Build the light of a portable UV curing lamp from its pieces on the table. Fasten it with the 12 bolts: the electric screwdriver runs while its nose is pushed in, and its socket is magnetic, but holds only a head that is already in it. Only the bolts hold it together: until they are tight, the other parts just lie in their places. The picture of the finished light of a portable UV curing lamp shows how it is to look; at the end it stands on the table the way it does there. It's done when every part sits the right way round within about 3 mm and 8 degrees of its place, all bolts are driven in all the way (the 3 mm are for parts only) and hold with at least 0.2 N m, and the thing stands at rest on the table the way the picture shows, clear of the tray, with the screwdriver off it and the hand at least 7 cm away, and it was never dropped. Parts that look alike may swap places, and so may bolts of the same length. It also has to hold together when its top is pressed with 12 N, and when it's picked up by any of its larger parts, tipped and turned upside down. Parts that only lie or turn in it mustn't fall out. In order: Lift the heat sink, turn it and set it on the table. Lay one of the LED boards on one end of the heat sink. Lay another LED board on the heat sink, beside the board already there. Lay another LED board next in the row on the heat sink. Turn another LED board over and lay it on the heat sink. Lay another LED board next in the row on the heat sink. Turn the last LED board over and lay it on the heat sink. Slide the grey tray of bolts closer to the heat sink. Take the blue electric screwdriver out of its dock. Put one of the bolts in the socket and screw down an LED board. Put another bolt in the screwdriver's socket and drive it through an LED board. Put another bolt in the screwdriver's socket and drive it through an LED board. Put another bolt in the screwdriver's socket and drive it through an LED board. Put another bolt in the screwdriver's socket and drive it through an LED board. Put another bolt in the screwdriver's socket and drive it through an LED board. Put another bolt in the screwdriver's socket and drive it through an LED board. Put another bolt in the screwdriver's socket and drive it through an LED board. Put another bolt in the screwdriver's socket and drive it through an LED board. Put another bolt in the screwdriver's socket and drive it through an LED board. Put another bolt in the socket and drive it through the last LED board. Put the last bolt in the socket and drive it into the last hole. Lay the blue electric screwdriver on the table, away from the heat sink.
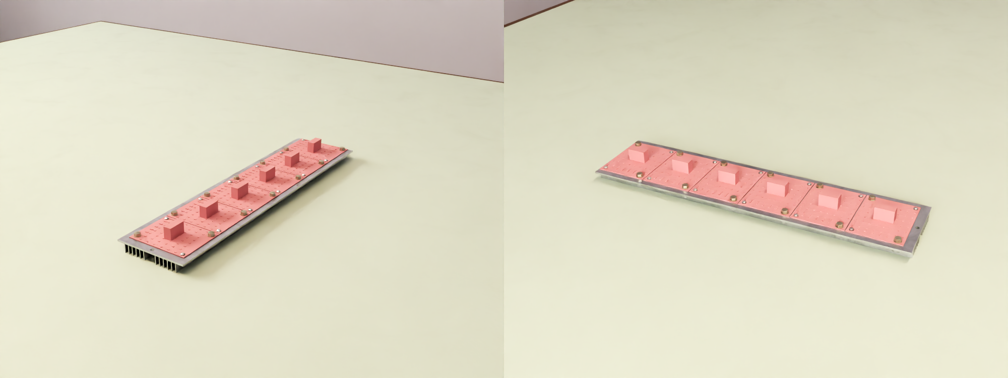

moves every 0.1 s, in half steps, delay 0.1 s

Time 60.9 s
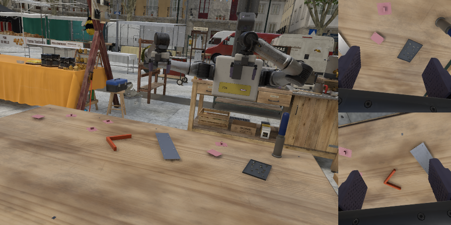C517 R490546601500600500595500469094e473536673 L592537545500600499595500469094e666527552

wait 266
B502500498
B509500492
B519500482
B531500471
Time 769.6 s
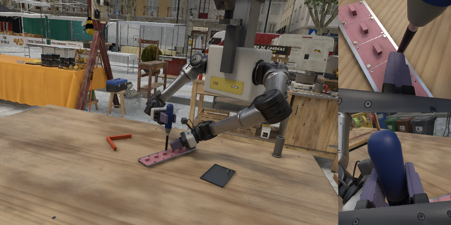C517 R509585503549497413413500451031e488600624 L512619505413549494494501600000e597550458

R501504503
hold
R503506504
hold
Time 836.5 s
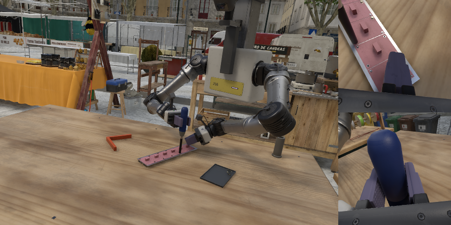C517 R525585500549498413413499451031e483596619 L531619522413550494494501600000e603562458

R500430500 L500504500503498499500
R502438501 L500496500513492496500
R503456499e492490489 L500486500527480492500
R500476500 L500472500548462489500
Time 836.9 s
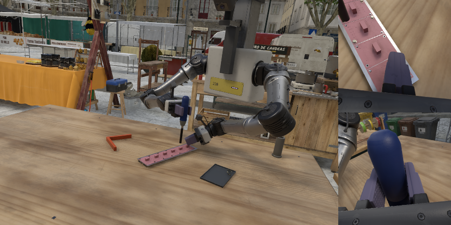C517 R525572500549499413413499451031e478590616 L531619522414551494491497600000e604562458

L502468496566446487514e519516499
L509474487576434488510
L519482476578428489500
L527492466575422490500
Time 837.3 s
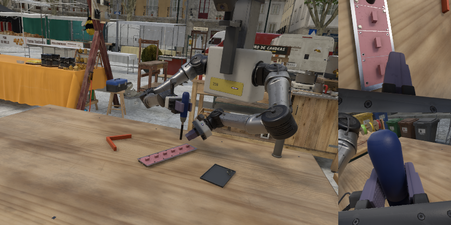C517 R525569500549498413413499451031e477589615 L532613521422561489457459580000e608565458

L528498460573418491500e548532503
L527504458567414492500
L527504458565412493500
L529504457561408496500
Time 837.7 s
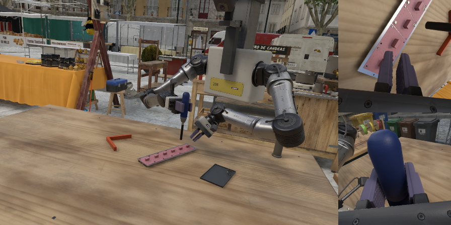C517 R525569500549498413413499451031e477590615 L538612514435574483424437515010e618573459

L532506456556404497500
L531506458550402499500e530530516
L529504457545400501500
L528502456539398502500
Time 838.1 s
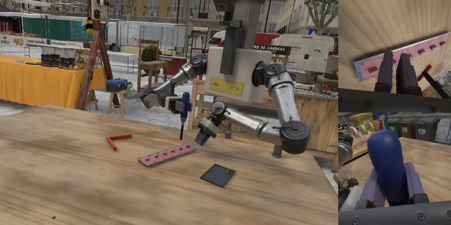C517 R525569500549498413413499451031e477590615 L544613506451584476440448440010e626580462

L529504457537396503500
L531502458529394504500
L531502458524392506500
L531502458519392507500e508526520
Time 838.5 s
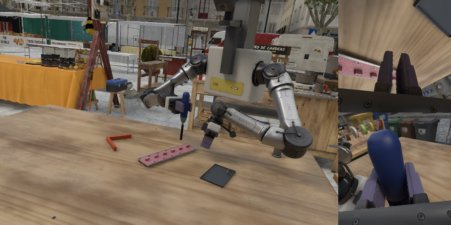C517 R525569500549498413413499451031e477589616 L550613497470590470502469405010e631587466

L532500460516392508500e502494496
L531500458509390509500e494462472
L529498457502390510500e491446461
L529500457497390510500e491440461
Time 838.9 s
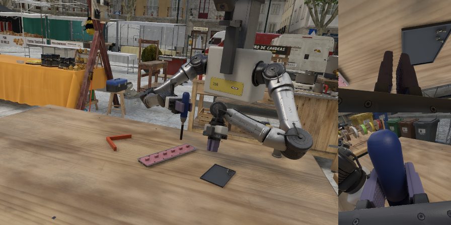C517 R525569500549498413413499451031e477589616 L556613488491593465571481432010e631587466

L530498459494390512500e493438462
L533500459487390511500e493436465
L533500459482392513500e490436468
L530504459477396513500e489434469
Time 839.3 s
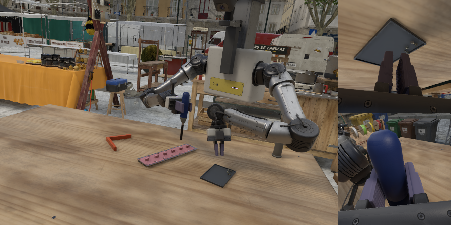C517 R525569500549498413413499451031e477589616 L563613479513591462599487504010e630574459

L528512463478408511500e493448478
L526526468485444508500
L522540475494478503500
L517538484
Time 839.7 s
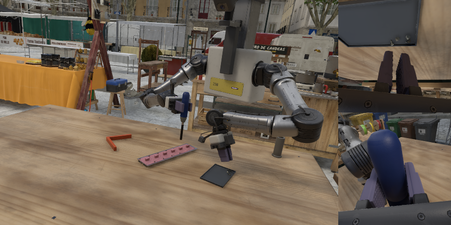C517 R525569500549498413413498451031e477589615 L569615471530588462579499562010e630564454

L508526489
L502512492
hold
L500500500
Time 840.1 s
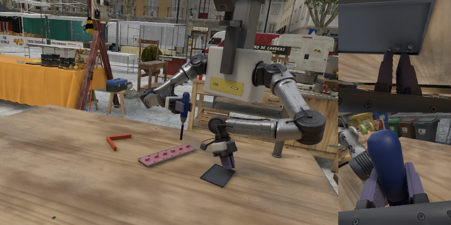C517 R525569500549498413413499451031e477589615 L572621468531587463578500563010e632566455

hold
hold
hold
hold
hold
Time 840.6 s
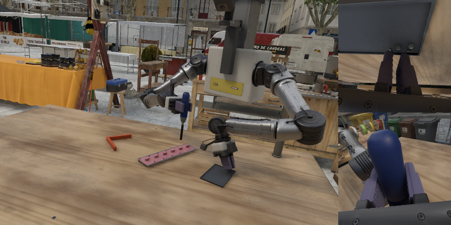C517 R525569500549498413413499451031e477589615 L572621468531588463578500563010e633566455

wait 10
L500502500
L503508499
L505512498
L506514497
L506512497e503496499
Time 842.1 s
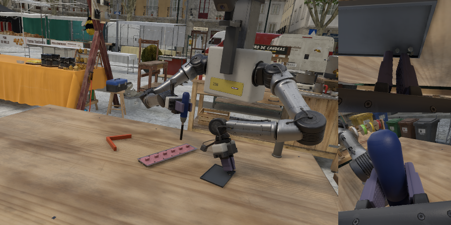C517 R525569500549498413413499451031e477589615 L572623468531588463578500563010e633567455

L505510496
L502506496
hold
L500500500
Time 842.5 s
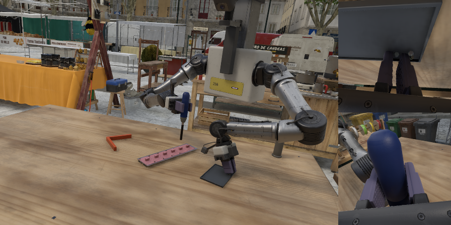C517 R525569500549498413413499451031e477589616 L573625467531588463578500563010e634566455

L498500499500500500490
hold
hold
hold
